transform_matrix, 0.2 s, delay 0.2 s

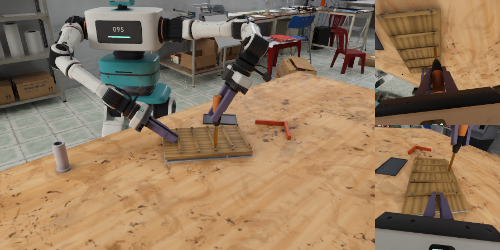R 465 290 40, -4 81 -58, 100 5 0, 12. L 503 437 158, 16 -47 -87, 95 32 0, 30. Base. Camera 1405 475 580, -88 -12 -45, -14 99 0
right matrix: -0.033 0.999 -0.040 0.465 0.577 0.051 0.815 0.290 0.816 0.003 -0.578 0.040; gripper: 0.012
left matrix: -0.275 0.949 0.157 0.503 0.824 0.316 -0.471 0.437 -0.496 0.000 -0.868 0.158; gripper: 0.030
base: 0.000 0.000 0.000

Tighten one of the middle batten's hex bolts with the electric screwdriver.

right matrix: -0.035 0.998 -0.045 0.464 0.602 0.057 0.797 0.288 0.798 0.001 -0.603 0.025
left matrix: -0.275 0.949 0.156 0.502 0.825 0.316 -0.467 0.435 -0.493 0.000 -0.870 0.155; gripper: 0.000
